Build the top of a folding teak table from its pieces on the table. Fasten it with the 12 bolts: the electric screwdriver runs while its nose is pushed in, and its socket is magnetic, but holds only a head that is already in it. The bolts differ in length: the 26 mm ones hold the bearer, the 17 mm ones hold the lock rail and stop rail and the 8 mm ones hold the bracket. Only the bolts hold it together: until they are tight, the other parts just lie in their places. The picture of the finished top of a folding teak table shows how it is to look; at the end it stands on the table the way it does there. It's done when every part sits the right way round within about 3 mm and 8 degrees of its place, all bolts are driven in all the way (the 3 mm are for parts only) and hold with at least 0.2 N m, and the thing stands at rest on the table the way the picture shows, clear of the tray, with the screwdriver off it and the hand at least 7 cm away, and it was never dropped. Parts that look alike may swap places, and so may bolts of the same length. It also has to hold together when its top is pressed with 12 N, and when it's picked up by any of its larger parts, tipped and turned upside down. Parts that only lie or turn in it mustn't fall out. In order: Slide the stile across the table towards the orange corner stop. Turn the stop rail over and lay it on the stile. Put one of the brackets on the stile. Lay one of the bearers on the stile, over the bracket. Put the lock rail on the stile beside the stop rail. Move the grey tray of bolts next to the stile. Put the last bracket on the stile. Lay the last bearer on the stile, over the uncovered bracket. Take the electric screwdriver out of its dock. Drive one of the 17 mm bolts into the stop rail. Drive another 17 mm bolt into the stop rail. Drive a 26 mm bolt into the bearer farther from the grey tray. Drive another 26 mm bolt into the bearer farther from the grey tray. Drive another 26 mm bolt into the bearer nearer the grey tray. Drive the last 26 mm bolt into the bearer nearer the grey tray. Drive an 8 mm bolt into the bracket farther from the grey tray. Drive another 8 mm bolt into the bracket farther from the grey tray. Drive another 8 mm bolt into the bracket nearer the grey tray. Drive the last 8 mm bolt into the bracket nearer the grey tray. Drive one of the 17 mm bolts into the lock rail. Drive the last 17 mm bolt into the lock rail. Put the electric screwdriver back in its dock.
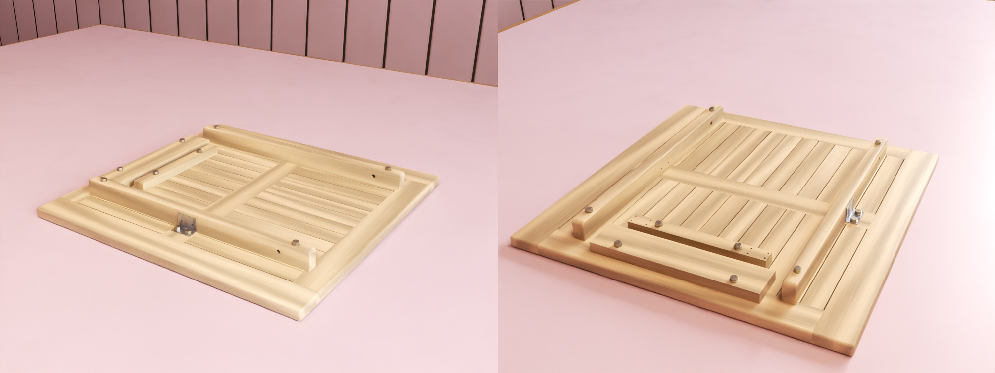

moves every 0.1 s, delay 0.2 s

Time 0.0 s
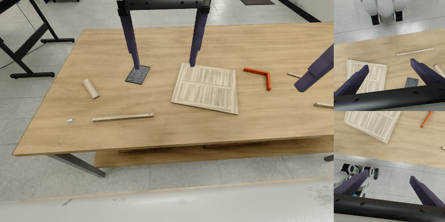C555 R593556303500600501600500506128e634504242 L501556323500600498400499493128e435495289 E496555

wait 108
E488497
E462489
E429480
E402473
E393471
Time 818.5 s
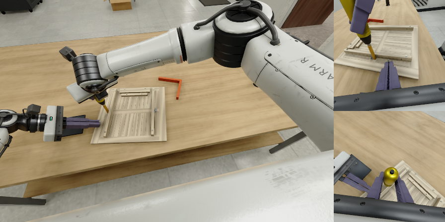C554 R432603340458578546575500567032e533530311 L430630323577556530537500407002e389585228 E488555

hold
hold
R500505500
hold
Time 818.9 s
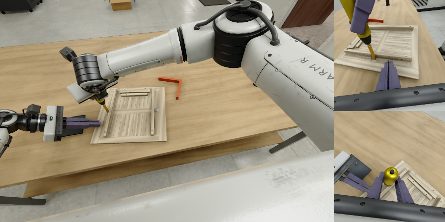C554 R432603340458578546574501567032e533530311 L430630323577556530537500407002e389585228 E488555

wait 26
R500502500
R500497500
R500489500
R499480500
R498463500 L500501499
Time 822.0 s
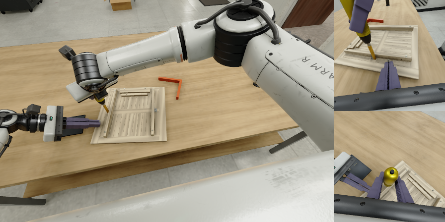C554 R433602340458578546575501567032e534530310 L430630323577556530537500407002e389585228 E488555

R498456501 L500499499
R503459495500502500500 L502490499500499500500
R511467486500505500500 L505480498501499498500
R520479474500509500500 L516479491503498494500e500504484
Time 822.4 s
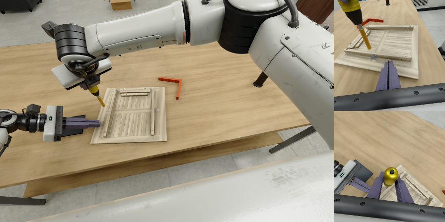C555 R432587340458579546575501566032e535523310 L430629323577557530537500407002e389585228 E488555

R526489465500513500500 L528482485505497489500
R529494461500514500500 L537485481506497486500
R531494460500514499500 L540486479507497485500
R528496463500513500500 L537488480506497486500
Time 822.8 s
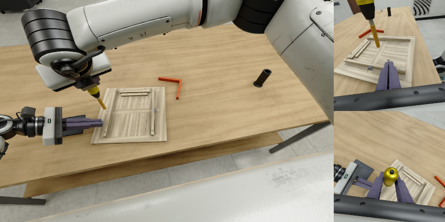C555 R440579330464579550582501557032e537514309 L437622319580549535540500408002e388586220 E488555

R522499468501512500500 L532490482505497488500
R514502480500508500500 L521494488504498492500
R506503491 L509498495
L502500499
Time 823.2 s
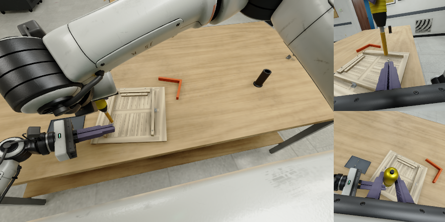C554 R451577314474578557592501540032e536509307 L453616311586529543545500410002e394592207 E488555

hold
hold
hold
hold
hold
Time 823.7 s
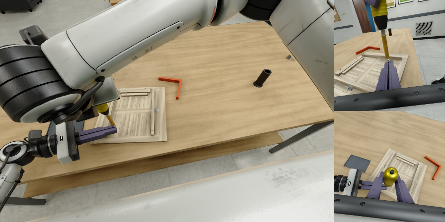C555 R453578312476578557593501538032e535509307 L455616310586525544545500411002e396593205 E488555

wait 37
R501503499
R502506499
R501506499 L500499500
R500504500
R500502500
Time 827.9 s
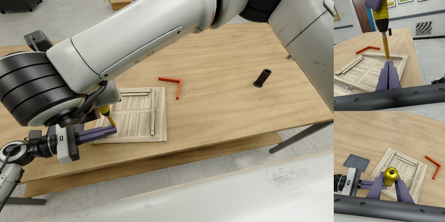C555 R453580312476578557593501538032e535509307 L455616310586526544545500411002e396593205 E488555

R499501500
R501501499
R502501499 L500499500500500499500
R503500500 L500499500
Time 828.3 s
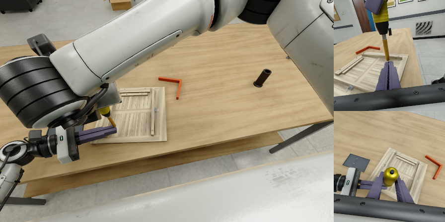C555 R453581312476578557593501538032e535510307 L455616310586526544545500411002e396593205 E488555

R502500501500500499500
R500500501
R498501500
hold
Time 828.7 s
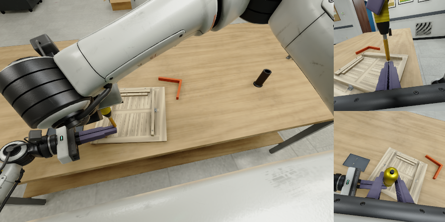C555 R454581312475578557593502538032e536510307 L455616310586525544545500411002e396593205 E488555

R499500498
R500500499
R501500500500499500500
R500501500500490500500
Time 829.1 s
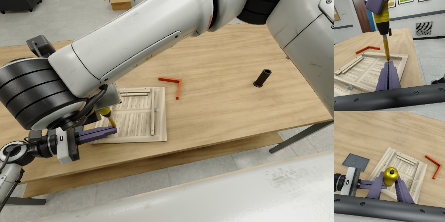C555 R453581312476578558593501537032e535510307 L455616310586525543545500411002e396593205 E488555

R499501500500479500500
R498501500500473500500
R498501499500473500500
R498501499500473500500
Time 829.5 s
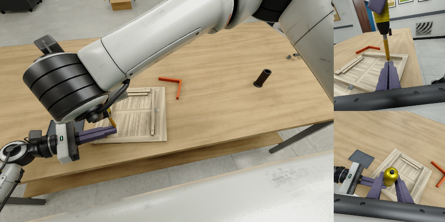C555 R453581312464578551583501556032e541510309 L455616310586526544545500411002e396593205 E488555

R498501498500473500500
R498501498500473500500
R499501498500472500500e526504502
R499501497500472500500
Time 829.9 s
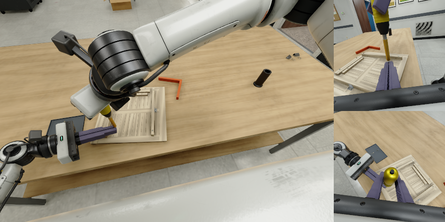C555 R452581311447578532553501585032e556512313 L455616310586526544545500411001e396593205 E488555

R499500497501475500500
R499500499501494500500
R500500501500515500500
R500499502501526499500
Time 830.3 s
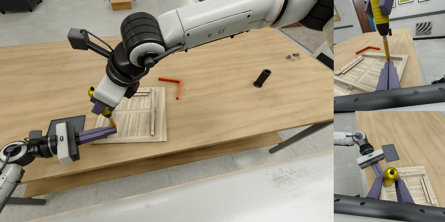C555 R452582310439578511519502598032e566515314 L455616310586525544545500411001e396593205 E488555

R500499503500526500500
R501499502500517500500
hold
R500499501500501501500
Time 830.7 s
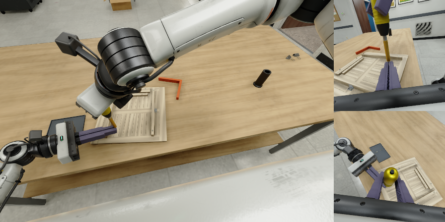C554 R452582311446578531551501586032e559512313 L455616310586525543545500411002e396593205 E488555

hold
hold
R500499500
hold
hold
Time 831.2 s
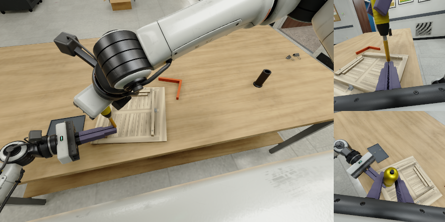C555 R452582311447578532553501585032e558512313 L455616310586525544545500411002e396593205 E488555

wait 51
L501500500500500500514
L501500500500500500508
hold
R500500500
hold
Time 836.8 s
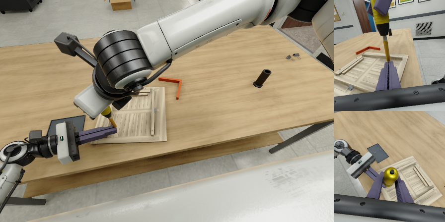C555 R452582311447578532553501585032e558512313 L455616310586525544545500411005e396593205 E488555

hold
hold
hold
R501498500
hold
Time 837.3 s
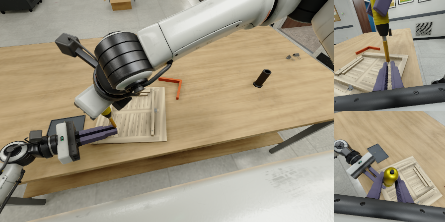C555 R452582311446578532553501585032e558512313 L455616310586525544545500411009e396593205 E488555

hold
L498500499
L496499498
L490498496499500501500
